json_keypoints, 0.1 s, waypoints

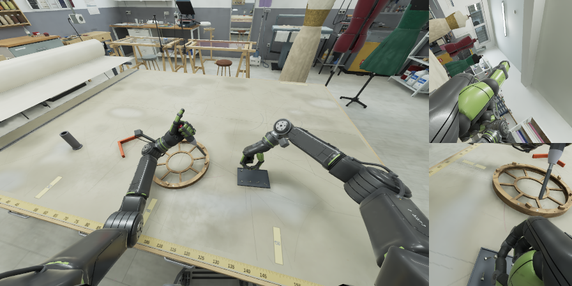R 465 -156 834, -42 5 -91, 20 98 -3, 0, tips 18 41 105, 19 53 107, 7 45 63, -10 43 56, -22 41 51. L 538 85 1016, -38 -82 42, -93 32 -21, 0, tips 65 -95 79, 23 -33 65, 5 -31 66, -11 -31 66, -29 -45 76. Base. Head 0 45. Camera 106 -1 1365, 70 0 -71, 0 -100 0
{"right": {"points": [515.0, -162.5, 942.6, 463.1, -166.0, 834.1, 467.0, -146.3, 833.4], "thumb": [17.9, 41.0, 105.3], "index": [19.0, 53.4, 107.1], "middle": [6.5, 45.4, 62.8], "ring": [-10.0, 43.5, 56.0], "little": [-21.9, 41.5, 51.0]}, "left": {"points": [582.6, 183.5, 964.8, 528.3, 87.8, 1013.5, 546.8, 81.5, 1017.7], "thumb": [65.1, -95.4, 79.4], "index": [22.6, -33.0, 64.8], "middle": [5.0, -31.1, 65.7], "ring": [-10.9, -30.5, 66.0], "little": [-28.5, -44.8, 75.6]}, "base": [0.0, 0.0, 0.000], "head": [0.001, 0.787]}

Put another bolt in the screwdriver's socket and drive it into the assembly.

{"right": {"points": [523.2, -161.0, 947.7, 457.9, -149.0, 847.2, 466.5, -130.4, 845.9], "thumb": [18.6, 45.8, 102.8], "index": [20.0, 47.8, 103.8], "middle": [6.5, 45.5, 62.8], "ring": [-10.2, 42.9, 56.4], "little": [-21.6, 41.5, 51.0]}, "left": {"points": [573.7, 164.1, 1022.1, 520.1, 67.1, 1069.3, 538.7, 59.9, 1071.3], "thumb": [64.2, -96.2, 79.2], "index": [22.2, -36.5, 61.6], "middle": [5.0, -35.4, 59.2], "ring": [-11.7, -34.2, 61.4], "little": [-28.8, -45.0, 74.0]}, "base": [-0.6, 0.4, 0.000], "head": [0.007, 0.786]}
